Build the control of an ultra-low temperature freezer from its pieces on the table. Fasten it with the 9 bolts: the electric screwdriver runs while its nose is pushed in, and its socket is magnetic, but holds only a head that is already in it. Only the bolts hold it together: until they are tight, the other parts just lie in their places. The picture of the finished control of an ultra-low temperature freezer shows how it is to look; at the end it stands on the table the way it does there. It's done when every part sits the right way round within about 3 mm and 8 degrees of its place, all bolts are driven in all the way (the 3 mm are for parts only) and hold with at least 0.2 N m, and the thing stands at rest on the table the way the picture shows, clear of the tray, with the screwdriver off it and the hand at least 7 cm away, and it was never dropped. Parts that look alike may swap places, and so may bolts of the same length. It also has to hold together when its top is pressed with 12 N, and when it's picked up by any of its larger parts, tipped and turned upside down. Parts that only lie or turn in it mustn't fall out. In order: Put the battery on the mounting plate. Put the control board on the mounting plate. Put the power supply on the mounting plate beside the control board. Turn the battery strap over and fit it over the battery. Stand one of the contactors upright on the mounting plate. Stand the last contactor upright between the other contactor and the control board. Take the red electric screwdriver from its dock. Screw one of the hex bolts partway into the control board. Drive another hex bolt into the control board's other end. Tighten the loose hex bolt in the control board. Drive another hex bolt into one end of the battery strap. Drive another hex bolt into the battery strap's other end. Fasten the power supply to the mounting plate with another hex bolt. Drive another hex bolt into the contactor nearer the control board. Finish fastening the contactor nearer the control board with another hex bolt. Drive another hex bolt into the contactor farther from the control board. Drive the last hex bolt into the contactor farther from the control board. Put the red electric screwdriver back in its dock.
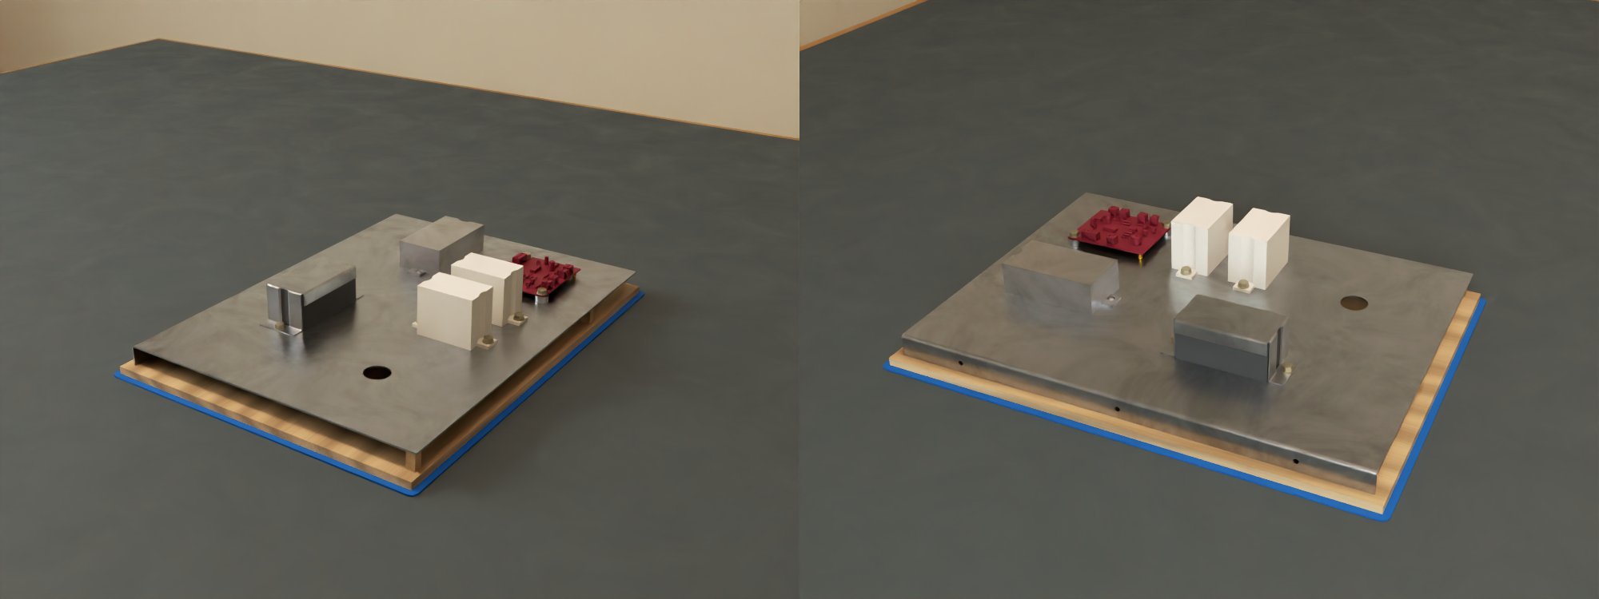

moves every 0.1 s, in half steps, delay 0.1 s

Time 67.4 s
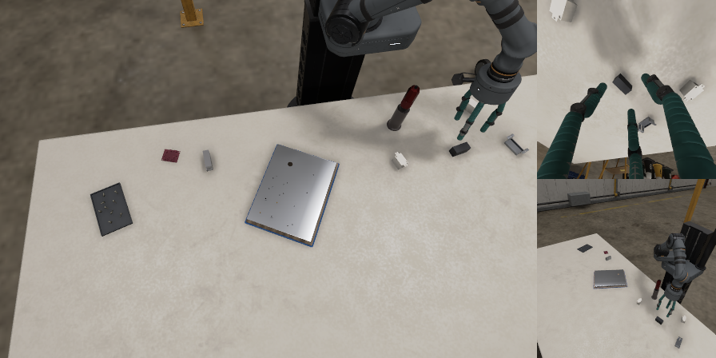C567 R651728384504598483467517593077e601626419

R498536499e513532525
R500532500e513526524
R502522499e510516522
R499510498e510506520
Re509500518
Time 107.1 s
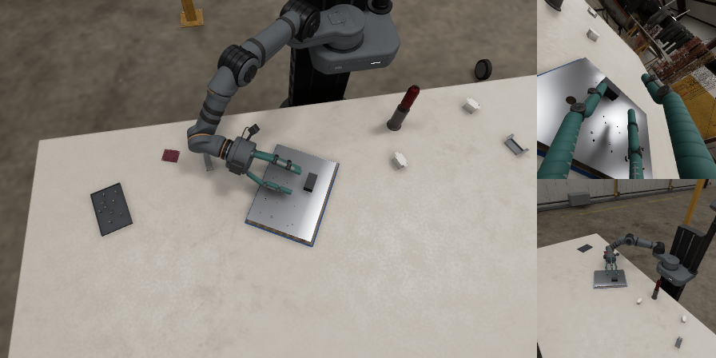C567 R511731347592516465515401493077e470684409

B500445501
B500453500
B500465500
B500480500
hold
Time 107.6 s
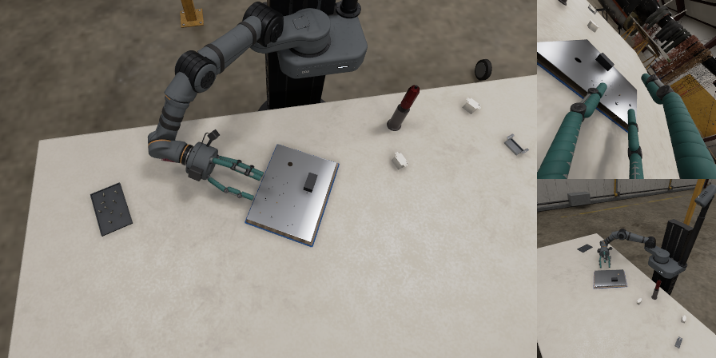C567 R486731343592516465514401493077e448684406

hold
hold
hold
hold
hold
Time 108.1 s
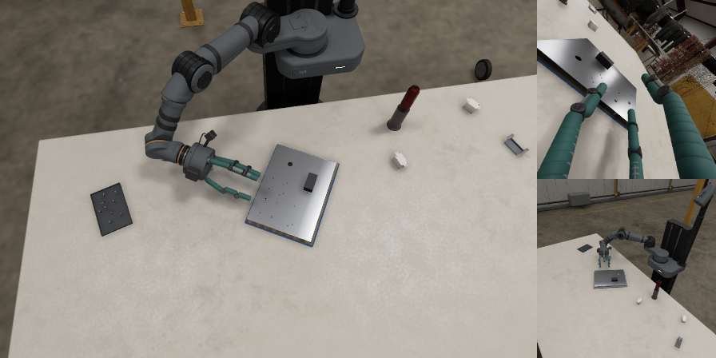C567 R487731343592516465514401493077e448684406

hold
hold
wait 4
R498484501
R496466501501500502486
R486470508504500514500
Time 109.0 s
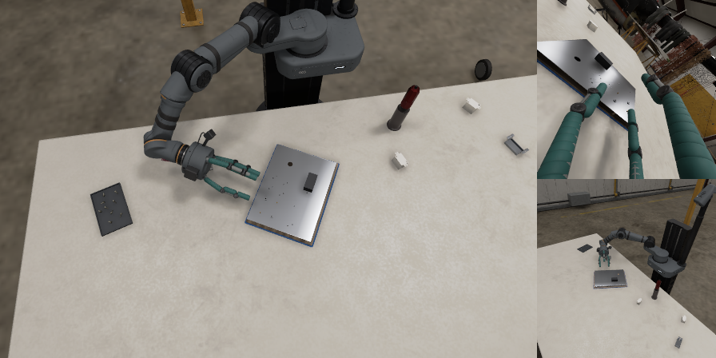C567 R486727343592517465515401493076e449681406

R471486516507498527500
R448500529509498541500
R427506538512498551500
R415508546513496555500
R408510550515494556500
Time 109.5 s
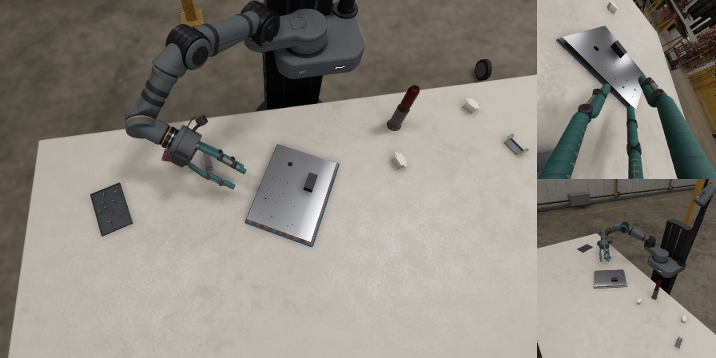C567 R471727351579552469550415485063e449665414

R403514549515494556500
R403516549517494555500
R403516549517492555500
R403518549517492555500
R407522548519492555500e520476511
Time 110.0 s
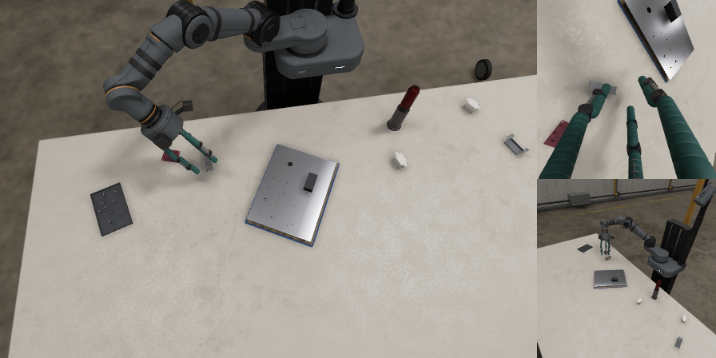C567 R448730363548586481583449480063e451656419

R411524547518492553500
R420528542517492549500
R435530534516492545500
R456532522513494534500
R475530513510496522500
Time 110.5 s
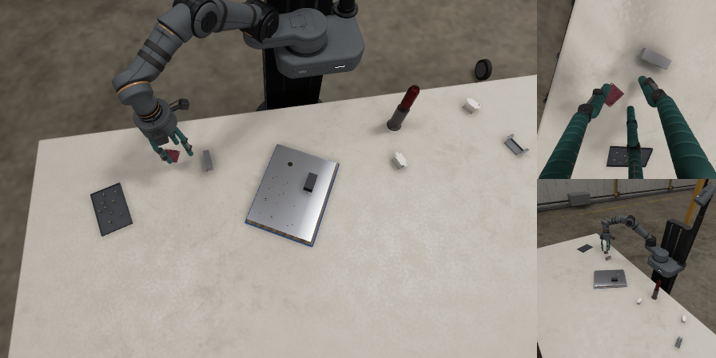C567 R426737374505600498598495481063e458650421

R489522507505498511500
R499510502
R500502500501500502500
hold
hold
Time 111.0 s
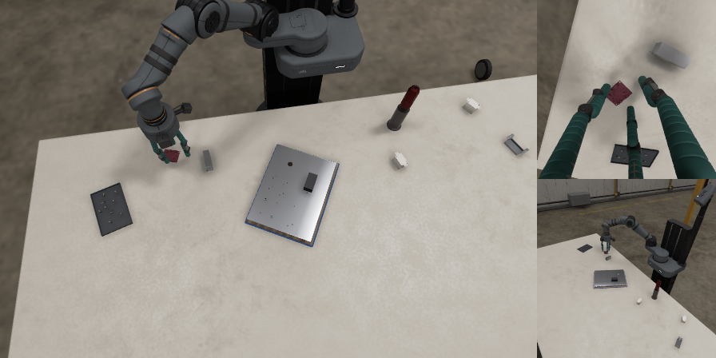C567 R424740375500600501598500482063e459650420

hold
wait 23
R501506502
R501516502
R501524502
R501524502
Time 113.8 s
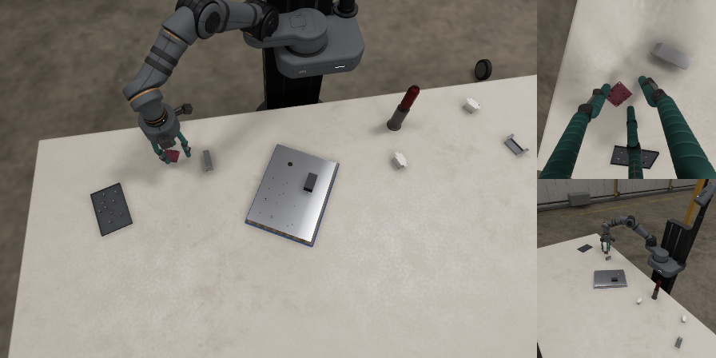C567 R425743376500600501598500482063e458651420

R501520502
R500514500
R499508498500500500478
R500504500
R500502500
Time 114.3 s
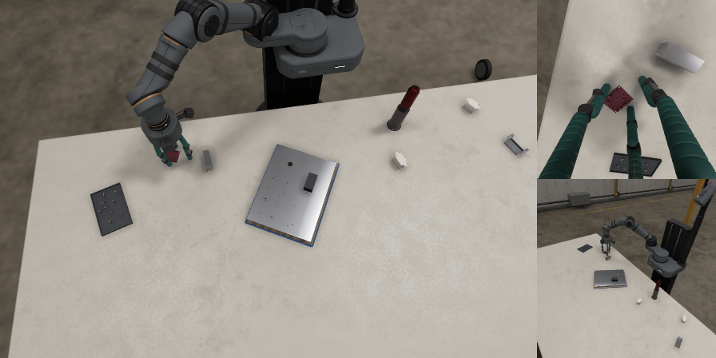C567 R425747376500600501598500482060e458652420

hold
hold
hold
hold
R502498499
R502492499
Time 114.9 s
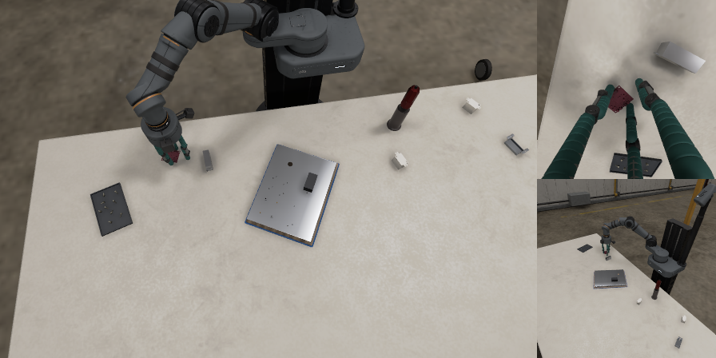C567 R425747376500600501598500482049e458652420

R500484500
R498482501
hold
hold
hold
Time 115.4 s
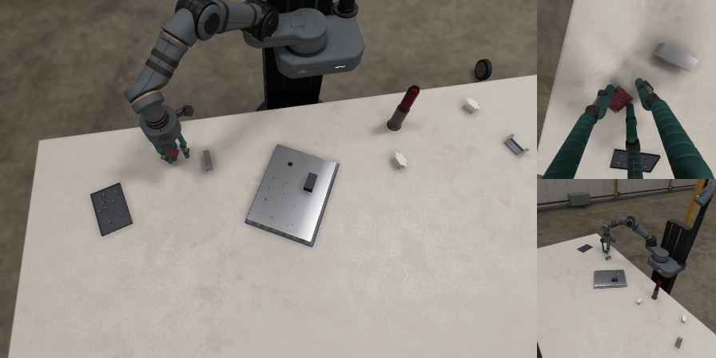C567 R425744376500600501598500482049e458651420

hold
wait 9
R503494497500502500500
R508484492500508500500
R522476482500520500500
R539474469500532500500
